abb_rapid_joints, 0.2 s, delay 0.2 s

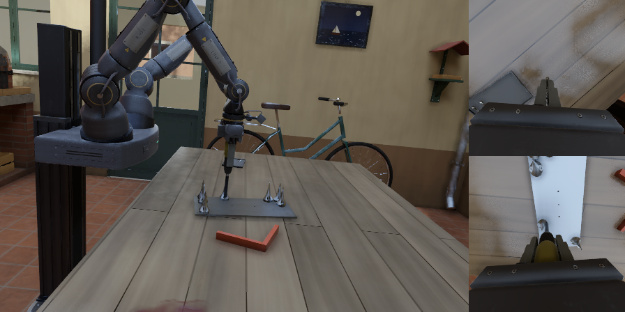R joints -19 40 -19 103 -12 40 4, 464 -178 143, 0 0 -100, 16 -99 0, 35. L joints 12 42 -2 103 -5 34 127, 456 228 87, 0 -27 -96, -68 -70 20, 2. Torso joints 548. Base. Camera 482 -1251 415, 0 97 -23, 100 2 9
T_ROB_R: MoveAbsJ [-18.9,40.5,-19.4,103.1,-11.9,40.1,3.8], vmax, fine, tool0;
T_ROB_R: g_MoveTo 34.5;
T_ROB_L: MoveAbsJ [12.2,42.1,-1.8,103.0,-5.0,33.8,127.3], vmax, fine, tool0;
T_ROB_L: g_MoveTo 1.8;
Set_torso [548.2];
Set_base [0.0,0.0,0.0];

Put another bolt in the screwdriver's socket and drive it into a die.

T_ROB_R: MoveAbsJ [-18.6,40.9,-19.4,103.6,-12.0,38.9,3.8], vmax, fine, tool0;
T_ROB_R: g_MoveTo 0.3;
T_ROB_L: MoveAbsJ [20.0,45.2,17.0,104.4,-3.0,32.5,101.3], vmax, fine, tool0;
T_ROB_L: g_MoveTo 0.5;
